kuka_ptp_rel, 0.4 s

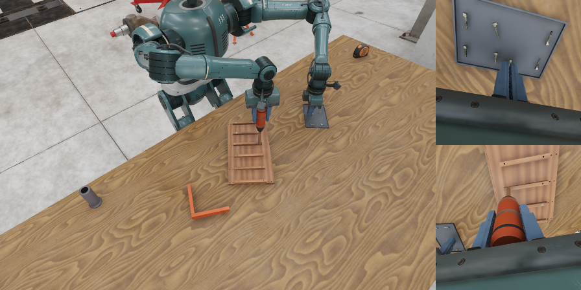R joints 113 16 -114 95 -68 72 -73, 440 -27 165, 0 1 -100, -57 -82 -1, 36. L joints 91 49 -111 98 -92 69 94, 467 254 30, 0 0 -100, 71 -70 1, 2. Torso joints 332. Base. Camera 920 -545 851, -54 36 -76, 62 78 -7

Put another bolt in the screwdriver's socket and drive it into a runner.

R: PTP_REL {A1 -1.72, A2 10.98, A3 1.57, A4 5.99, A5 -0.74, A6 -5.98, A7 -4.31}
R: GRIP(0.0)
L: PTP_REL {A1 0.87, A2 2.58, A3 3.42, A4 2.11, A5 4.53, A6 -0.15, A7 -15.93}
L: GRIP(0.3)
